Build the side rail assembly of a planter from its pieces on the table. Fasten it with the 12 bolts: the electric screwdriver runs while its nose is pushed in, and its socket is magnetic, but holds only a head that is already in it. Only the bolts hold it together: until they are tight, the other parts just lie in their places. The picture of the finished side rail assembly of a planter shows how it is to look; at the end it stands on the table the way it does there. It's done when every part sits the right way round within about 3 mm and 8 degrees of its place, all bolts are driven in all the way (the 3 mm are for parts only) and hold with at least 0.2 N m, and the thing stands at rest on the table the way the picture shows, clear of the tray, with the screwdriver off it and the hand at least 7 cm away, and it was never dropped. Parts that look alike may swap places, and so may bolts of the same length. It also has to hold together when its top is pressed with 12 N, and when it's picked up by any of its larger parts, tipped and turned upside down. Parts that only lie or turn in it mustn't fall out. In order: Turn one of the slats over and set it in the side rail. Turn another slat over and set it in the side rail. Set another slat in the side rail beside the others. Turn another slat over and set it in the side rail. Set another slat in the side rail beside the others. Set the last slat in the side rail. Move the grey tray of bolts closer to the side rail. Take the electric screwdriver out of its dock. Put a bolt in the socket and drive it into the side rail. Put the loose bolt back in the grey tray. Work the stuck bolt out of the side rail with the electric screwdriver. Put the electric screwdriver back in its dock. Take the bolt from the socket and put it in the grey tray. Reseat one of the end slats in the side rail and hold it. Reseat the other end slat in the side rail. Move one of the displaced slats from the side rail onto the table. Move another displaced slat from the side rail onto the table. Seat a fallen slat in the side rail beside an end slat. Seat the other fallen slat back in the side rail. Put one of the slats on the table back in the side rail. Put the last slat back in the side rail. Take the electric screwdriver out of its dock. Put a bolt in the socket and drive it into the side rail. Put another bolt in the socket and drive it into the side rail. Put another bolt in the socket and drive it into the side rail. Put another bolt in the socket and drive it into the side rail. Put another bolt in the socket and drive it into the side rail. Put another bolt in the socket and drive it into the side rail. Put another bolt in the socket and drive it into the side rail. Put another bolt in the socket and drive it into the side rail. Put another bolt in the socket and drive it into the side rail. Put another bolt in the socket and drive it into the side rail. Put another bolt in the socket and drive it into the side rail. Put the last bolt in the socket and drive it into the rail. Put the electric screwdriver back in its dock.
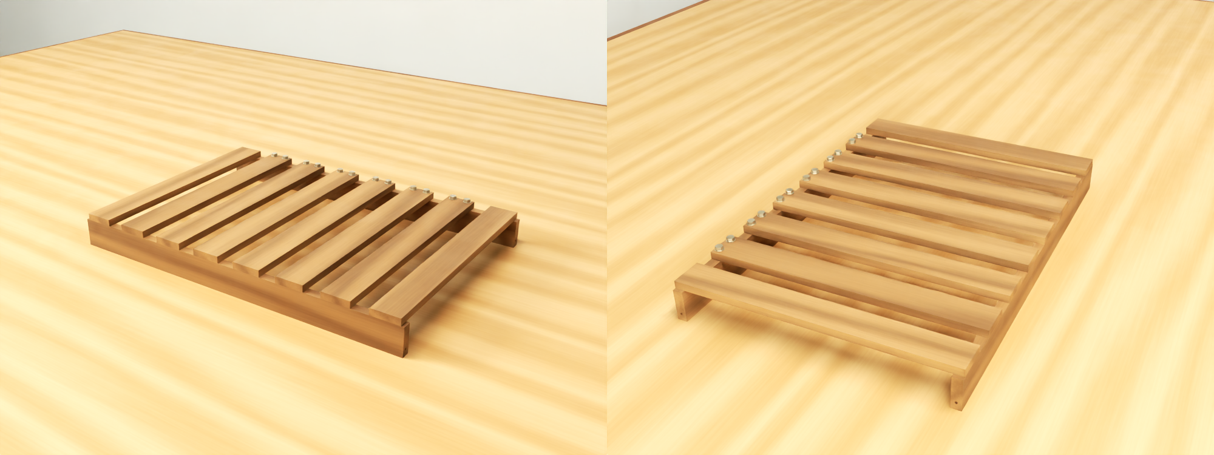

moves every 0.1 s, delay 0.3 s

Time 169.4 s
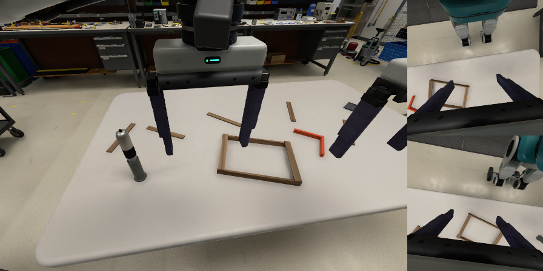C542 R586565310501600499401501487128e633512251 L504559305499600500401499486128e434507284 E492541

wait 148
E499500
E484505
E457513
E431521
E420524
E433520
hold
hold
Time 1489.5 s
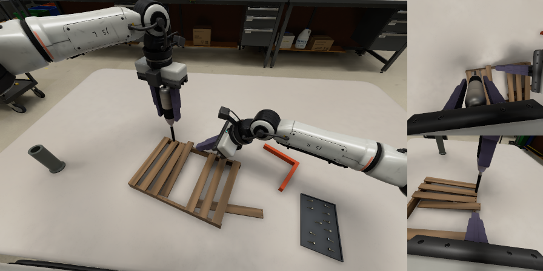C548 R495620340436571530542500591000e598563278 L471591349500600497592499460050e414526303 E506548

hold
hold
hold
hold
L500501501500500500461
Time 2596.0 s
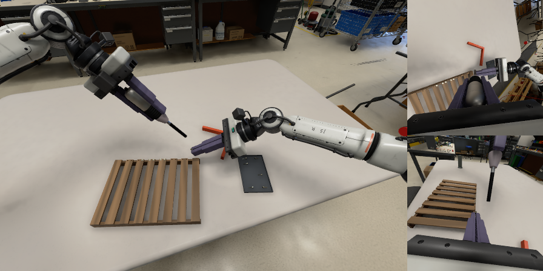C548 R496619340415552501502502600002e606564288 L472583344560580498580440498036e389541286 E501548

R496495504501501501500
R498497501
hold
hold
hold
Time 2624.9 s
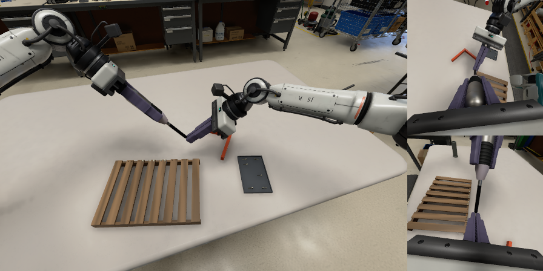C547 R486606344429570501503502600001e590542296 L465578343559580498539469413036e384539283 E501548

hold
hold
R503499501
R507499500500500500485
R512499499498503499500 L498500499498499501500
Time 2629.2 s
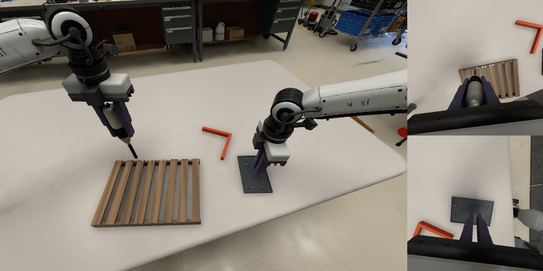C547 R542620323501600500498500400010e600516289 L440587332501600497600499498036e385528284 E501548

hold
hold
hold
hold
R500500500
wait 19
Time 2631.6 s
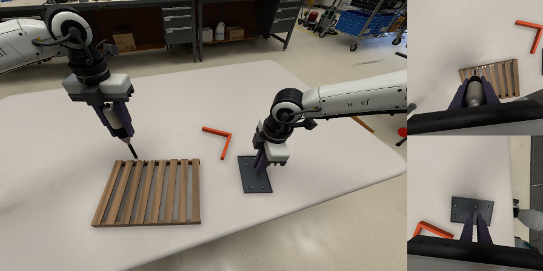C547 R542620323501600500498500400010e600516289 L440587332501600497600499498036e385528284 E501548

hold
hold
hold
hold
hold
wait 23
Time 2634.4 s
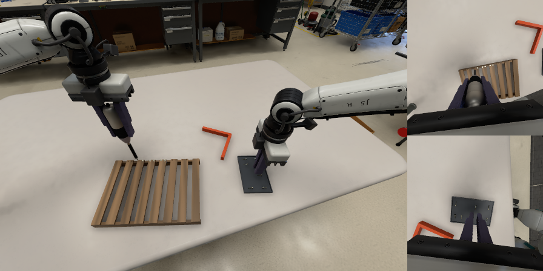C547 R542620323501600500498500400010e600516289 L440587332501600497600499498036e385528284 E501548

hold
hold
hold
hold
hold
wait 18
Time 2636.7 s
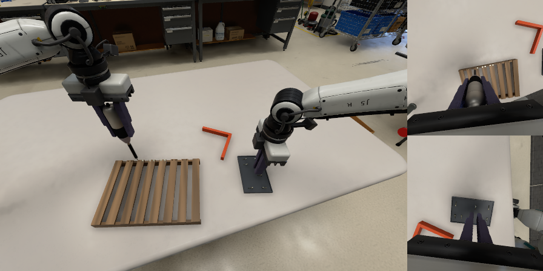C547 R542620323501600500498500400010e600516289 L440587332501600497600499498036e385528284 E501548

R501503500 L500500500
R502507500 L499501501
R504514500 L499504501
R505520499500499500500e502515502 L500506502
R504520499 L500506502
R502515500e503516501 L500505501
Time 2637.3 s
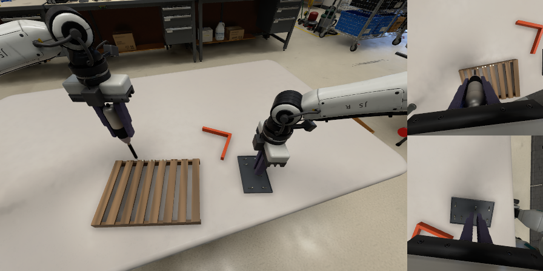C547 R543623323501600500498500400010e600517289 L439588333501600497600499498036e385528284 E501548

R501510500 L500504500
R501506500 L500502500
L500502500
R500501501500500500490
hold
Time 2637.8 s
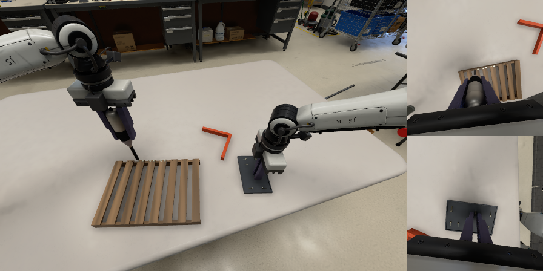C547 R544631323501600500499500400010e601524290 L439592333501600497600499498036e385529284 E501548

hold
hold
hold
hold
hold
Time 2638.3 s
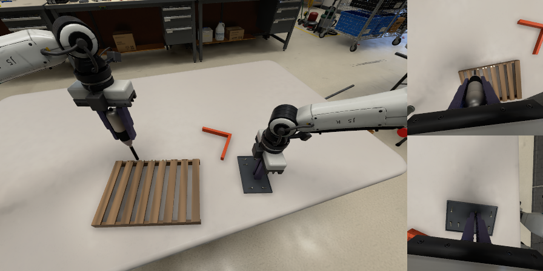C547 R544631323501600500499500400007e601525291 L439592334501600497600499498036e385529285 E501548

hold
hold
hold
hold
hold
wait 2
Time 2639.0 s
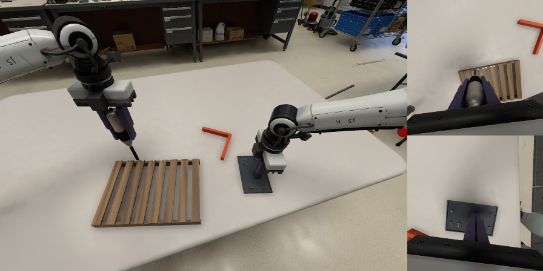C547 R544631323501600500499500400001e601525290 L439592334501600497600499498036e385529285 E501548

hold
hold
hold
hold
hold
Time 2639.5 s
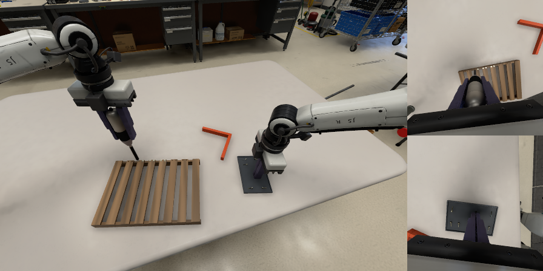C547 R544631323501600500499500400001e601525290 L439592334501600497600499498036e385529285 E501548

L500501500
L500498500
L501495500
L501494500
hold
L501500501
L501505501
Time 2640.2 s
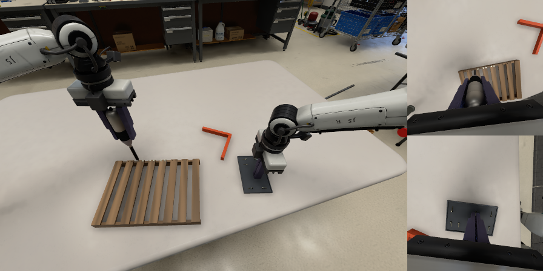C547 R544631323501600500499500400002e601525290 L439591333501600497600499498036e385529285 E501548

hold
L500501500
hold
hold
hold
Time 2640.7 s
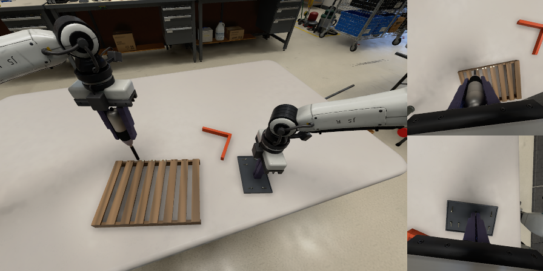C547 R544631323501600500499500400002e601525290 L440592334501600497600499498036e385529285 E501548

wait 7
L500500500
L500498500
L499495501
L499494501
hold
L501501500
L501505500
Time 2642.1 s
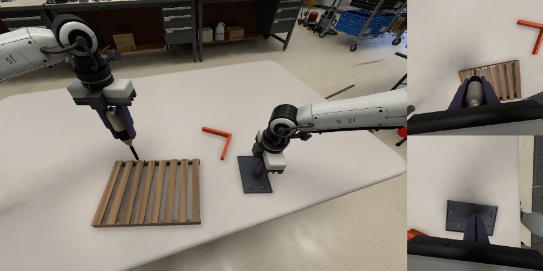C547 R544631323501600500499500400002e601525290 L440591334501600497600499498036e385529285 E501548

L500504500
hold
hold
hold
hold
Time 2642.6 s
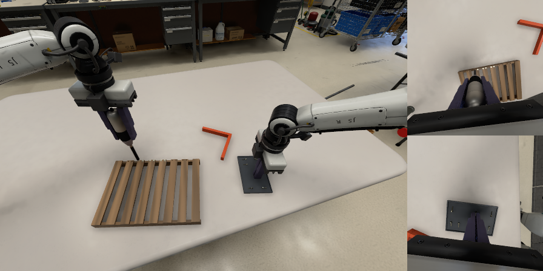C547 R544631323501600500499500400002e601525290 L440592334501600497600499498036e385530285 E501548

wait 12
R500501499500500500514
R500501499500500500510
hold
hold
hold
hold
hold
R500499500
R500496500
